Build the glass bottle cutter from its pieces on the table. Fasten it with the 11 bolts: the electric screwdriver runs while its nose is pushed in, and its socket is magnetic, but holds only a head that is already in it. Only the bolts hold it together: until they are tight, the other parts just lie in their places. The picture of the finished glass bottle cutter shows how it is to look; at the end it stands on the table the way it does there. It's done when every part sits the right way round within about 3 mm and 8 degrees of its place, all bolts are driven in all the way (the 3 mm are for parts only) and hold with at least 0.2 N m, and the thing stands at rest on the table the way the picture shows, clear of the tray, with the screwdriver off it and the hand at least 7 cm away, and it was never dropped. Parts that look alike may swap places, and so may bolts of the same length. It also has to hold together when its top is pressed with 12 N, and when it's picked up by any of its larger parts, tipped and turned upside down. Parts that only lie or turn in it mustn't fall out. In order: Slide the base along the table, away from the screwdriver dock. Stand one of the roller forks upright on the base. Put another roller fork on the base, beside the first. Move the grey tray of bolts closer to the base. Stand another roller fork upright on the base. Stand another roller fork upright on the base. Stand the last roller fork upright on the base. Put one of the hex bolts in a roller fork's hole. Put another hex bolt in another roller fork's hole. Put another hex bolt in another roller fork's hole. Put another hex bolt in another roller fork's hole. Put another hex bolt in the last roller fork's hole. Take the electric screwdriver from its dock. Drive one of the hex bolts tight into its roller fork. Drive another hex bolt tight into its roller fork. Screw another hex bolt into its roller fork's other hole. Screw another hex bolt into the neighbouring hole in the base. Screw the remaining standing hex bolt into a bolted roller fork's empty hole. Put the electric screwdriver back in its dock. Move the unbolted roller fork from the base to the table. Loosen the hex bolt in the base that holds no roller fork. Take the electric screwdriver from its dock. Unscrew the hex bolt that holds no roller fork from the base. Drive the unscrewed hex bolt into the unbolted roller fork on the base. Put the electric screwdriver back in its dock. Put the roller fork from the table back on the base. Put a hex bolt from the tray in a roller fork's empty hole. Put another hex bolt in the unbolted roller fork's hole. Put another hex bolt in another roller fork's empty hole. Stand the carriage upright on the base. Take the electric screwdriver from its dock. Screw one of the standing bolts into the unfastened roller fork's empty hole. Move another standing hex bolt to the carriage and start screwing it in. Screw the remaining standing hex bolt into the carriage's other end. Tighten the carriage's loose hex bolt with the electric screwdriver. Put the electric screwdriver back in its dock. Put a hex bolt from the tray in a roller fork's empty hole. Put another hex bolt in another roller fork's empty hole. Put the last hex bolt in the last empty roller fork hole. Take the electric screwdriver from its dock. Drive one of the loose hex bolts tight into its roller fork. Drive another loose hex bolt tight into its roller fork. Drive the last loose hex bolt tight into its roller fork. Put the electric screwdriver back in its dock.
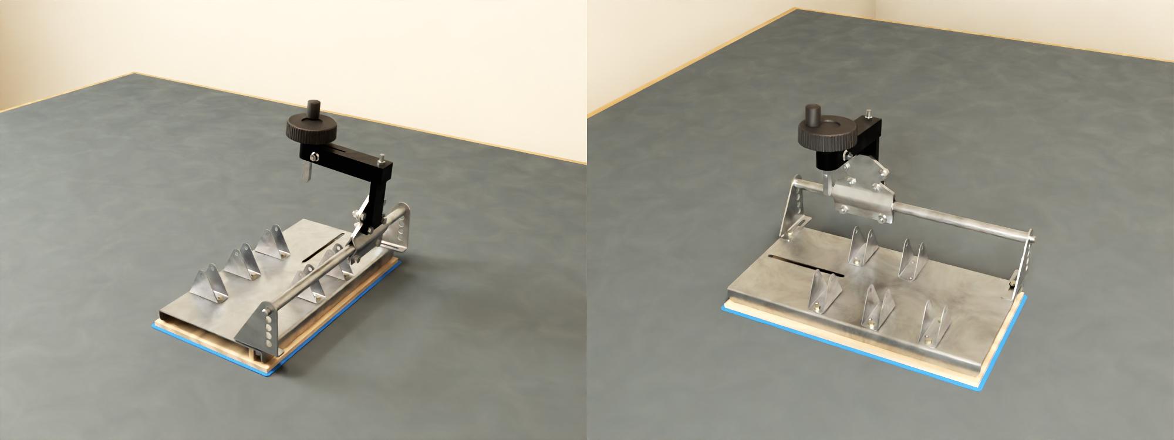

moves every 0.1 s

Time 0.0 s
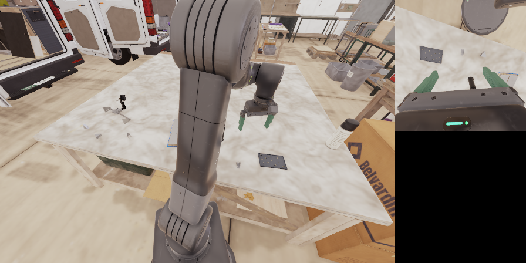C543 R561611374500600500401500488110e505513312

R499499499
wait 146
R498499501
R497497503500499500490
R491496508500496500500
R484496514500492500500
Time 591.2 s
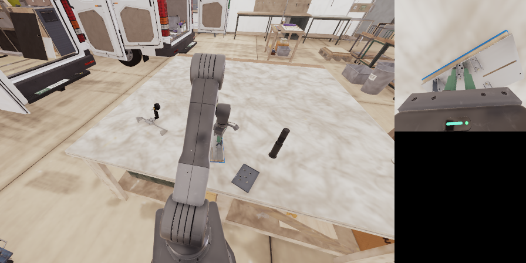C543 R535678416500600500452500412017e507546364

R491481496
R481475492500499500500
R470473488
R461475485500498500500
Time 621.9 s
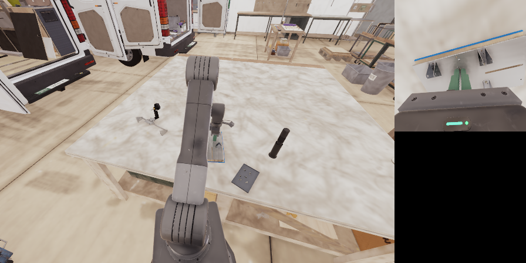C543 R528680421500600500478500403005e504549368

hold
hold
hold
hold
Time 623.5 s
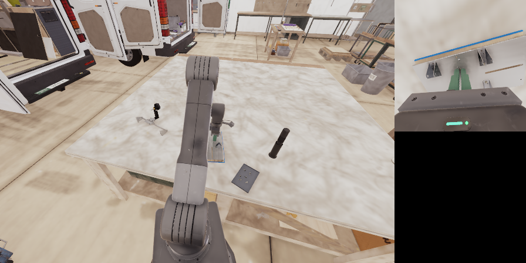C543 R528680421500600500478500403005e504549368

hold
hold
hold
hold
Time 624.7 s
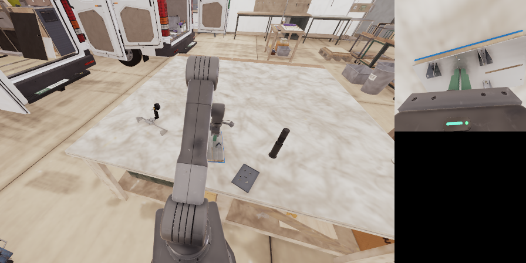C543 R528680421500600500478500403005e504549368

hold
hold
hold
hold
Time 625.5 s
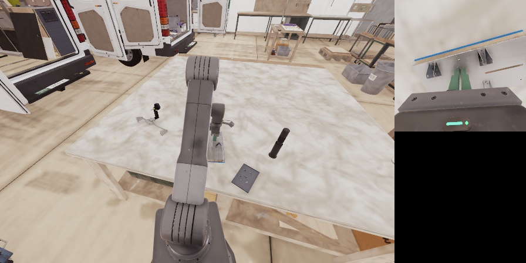C543 R528680421500600500478500403005e504549368

hold
hold
hold
hold
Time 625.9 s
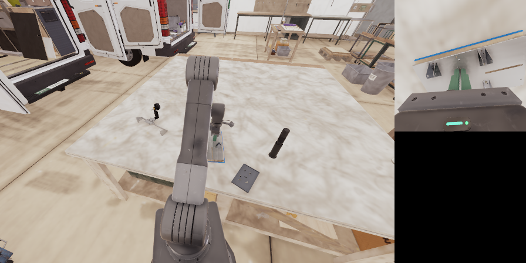C543 R528680421500600500478500403005e504549368

hold
hold
hold
hold
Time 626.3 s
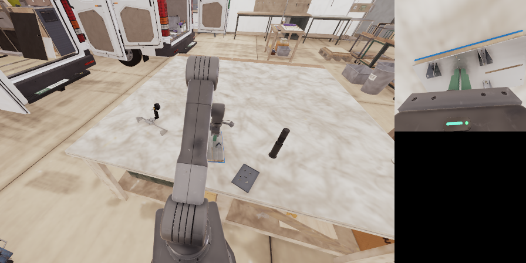C543 R528680421500600500478500403005e504549368

R499499499500499500500
R499499498500496500500
R499499498500494500500
R499499498500493500500
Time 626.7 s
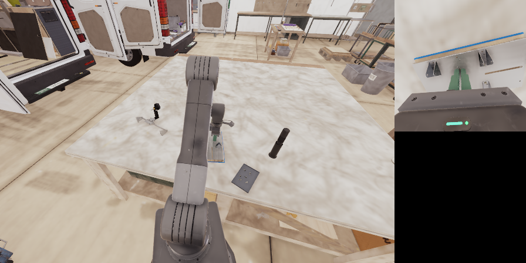C543 R528680420500600500481500402004e503549367

R499499498500493500500
R499499498500493500500
R499499498499493500500
R500499498499493500500
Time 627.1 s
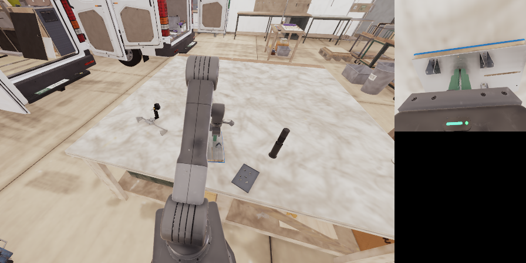C543 R528680420500600500492500400004e503549367

R500499498500493500500
R500499498500493500500
R499499498500494500500
hold
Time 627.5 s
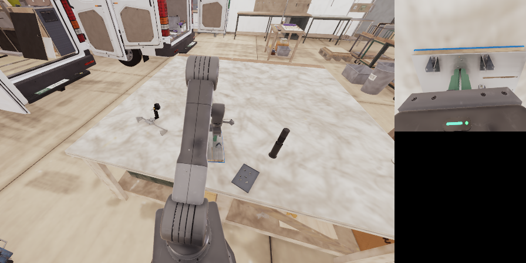C543 R528680420500600500501500400005e504549367

hold
hold
hold
hold
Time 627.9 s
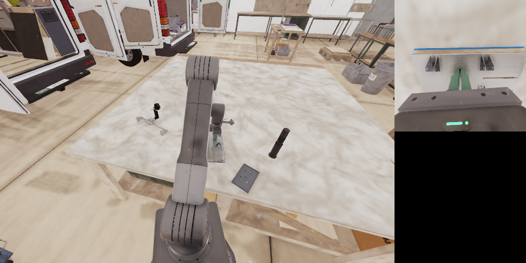C543 R528680420500600500502500400005e503549367

hold
R499499499500499500500
R499499499500496500500
R499499499500494500500
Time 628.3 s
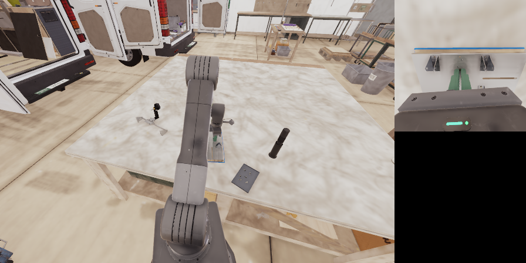C543 R528680420500600500504500400005e503549367

R499499498500493500500
R499499499500493500500
R500499499499493500500
R500499499500494500500
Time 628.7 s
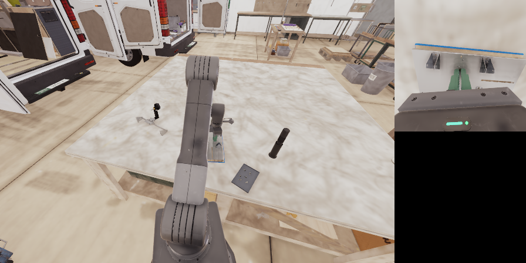C543 R528680420500600499514499401005e503549368

R500499499500494500500
R500500499500493500500
R500499499500493500500
R500499499500495500500
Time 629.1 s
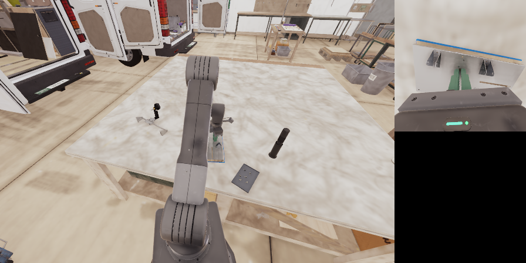C543 R528680420500600499523499403005e504549368

R500499499500497500500
hold
hold
hold
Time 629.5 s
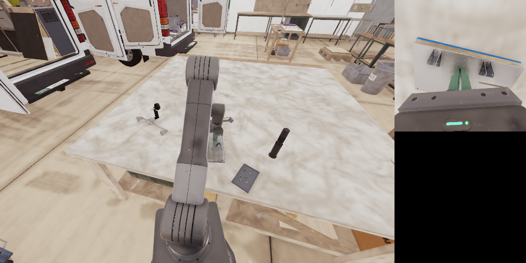C543 R528680420500600499526499404005e504549367

hold
hold
R500499499500498500500
R500499499500495500500
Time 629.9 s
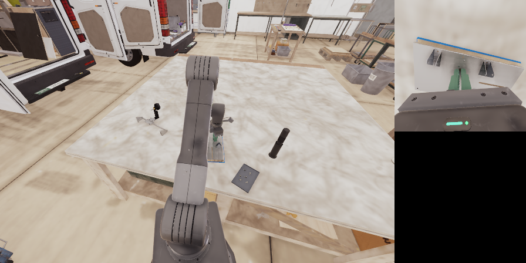C543 R528680420500600499527499404005e504549368

R500499499500493500500
R500499499500493500500
R500499499500494500500
R499499499500494500500
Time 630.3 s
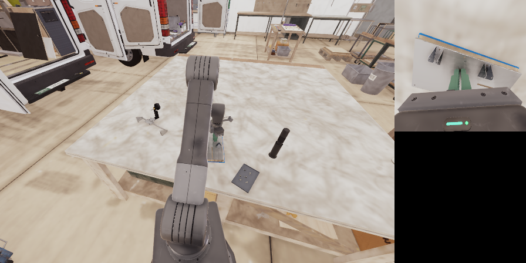C543 R528680420500600499536499407005e504549368

R499499499500493500500
R500500499501493500500
R500500499501494500500
R499500499500494500500
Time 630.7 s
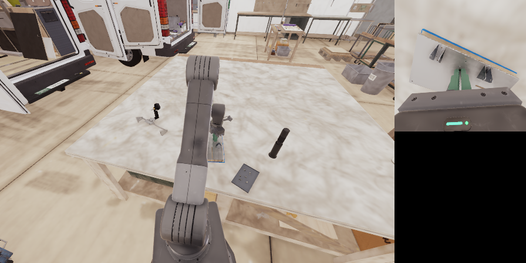C543 R528680420499600500546500411004e504549367

hold
hold
hold
hold
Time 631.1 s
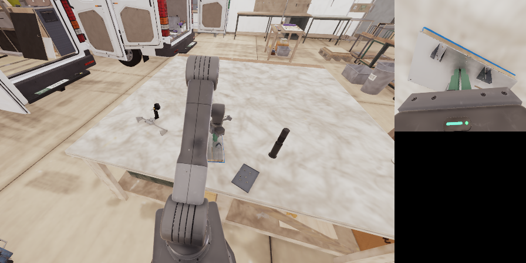C543 R528680419500600499549499413004e504549368

hold
hold
R499500499500499500500
R499499499500496500500
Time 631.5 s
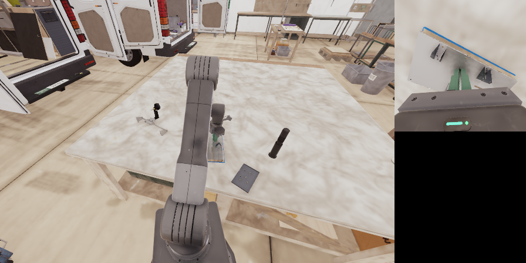C543 R528680419500600499549499413004e504549368

R499499499500494500500
R500500498500493500500
R500500498501494500500
R500499498500494500500
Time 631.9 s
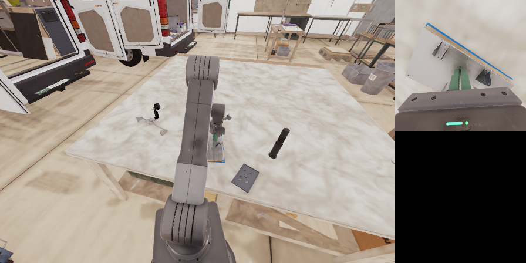C543 R528680419500600500557500418004e504549367

R500499498500494500500
R500499498500494500500
R500499498500494500500
R501499498500493499500
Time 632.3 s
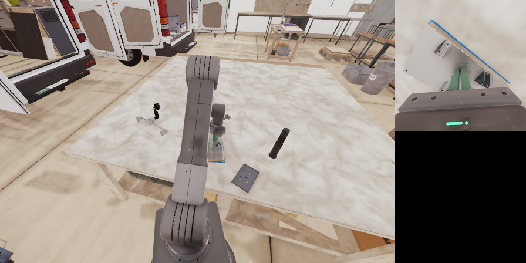C543 R528680419500600500565500424005e504548367

R501499498500495500500
R500499499500498500500
hold
hold
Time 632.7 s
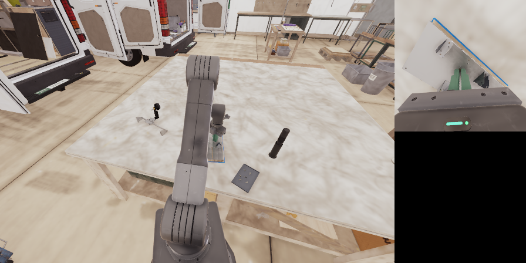C543 R528680419500600500568500427004e504548367

hold
hold
R501499499500499500500
R501499499500497500500
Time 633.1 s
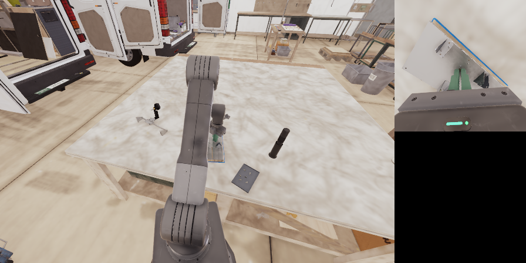C543 R528680419500600500568500427004e504548367

R500499498500495500500
R500499498500493499500
R500499498500493499500
R500499499500493500500
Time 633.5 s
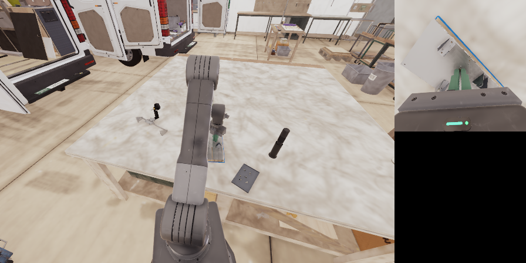C543 R528680419500600500574500433004e504548367

R500499499500493500500
R500499499500493500500
R500499498500493500500
R500499498500493500500
